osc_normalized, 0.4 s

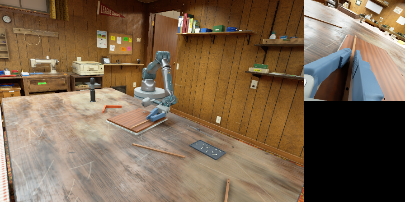R 516 595 798, 94 17 -29, 21 -97 11, 10. Base. Camera 1192 1358 1213, -64 -71 -28, -75 65 7

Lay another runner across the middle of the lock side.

[0.003, -0.012, 0.014, 0.000, 0.000, 0.000, 0.68, 0.000, 0.000, 0.000]
